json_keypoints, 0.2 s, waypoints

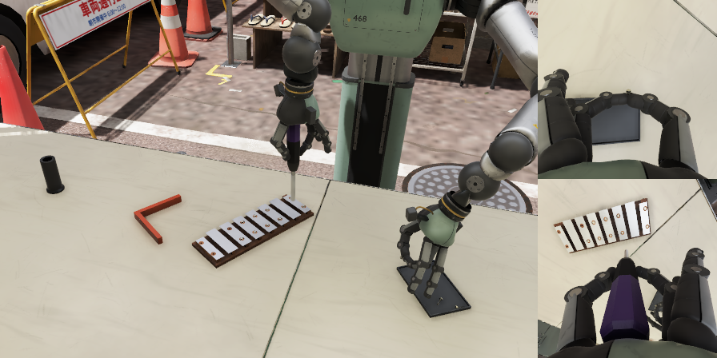R 544 -130 229, -4 -4 -100, -74 68 0, 21, tips 0 -21 144, 23 87 142, 0 17 145, -23 78 145. L 647 144 63, 15 -47 -87, -89 -45 9, 0, tips 0 8 128, 23 -85 141, 0 -5 130, -23 -86 141. Base. Camera 1503 81 808, -80 -23 -56, -28 96 1
{"right": {"points": [548.5, -125.6, 348.6, 559.1, -143.8, 228.7, 528.9, -116.1, 228.8], "thumb": [0.0, -21.5, 144.0], "index": [23.0, 86.7, 141.5], "middle": [0.0, 17.2, 144.7], "ring": [-23.0, 77.6, 145.2]}, "left": {"points": [629.2, 200.3, 167.6, 638.3, 139.6, 64.1, 656.0, 148.6, 62.3], "thumb": [0.0, 7.7, 128.5], "index": [23.0, -85.1, 141.2], "middle": [0.0, -5.2, 130.3], "ring": [-23.0, -86.0, 141.5]}, "base": [0.0, 0.0, 0.000]}

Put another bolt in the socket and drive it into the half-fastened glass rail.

{"right": {"points": [565.6, -73.6, 355.7, 566.7, -90.1, 236.2, 549.3, -70.7, 236.2], "thumb": [0.0, 2.3, 134.1], "index": [23.0, 88.7, 139.9], "middle": [0.0, -15.8, 126.6]}, "left": {"points": [600.4, 192.0, 147.2, 617.9, 98.3, 73.6, 636.5, 105.4, 71.6], "thumb": [0.0, 6.2, 127.2], "index": [23.0, -85.5, 142.0], "middle": [0.0, -0.3, 127.3], "ring": [-23.0, -85.9, 141.5]}, "base": [0.1, 0.1, 0.001]}
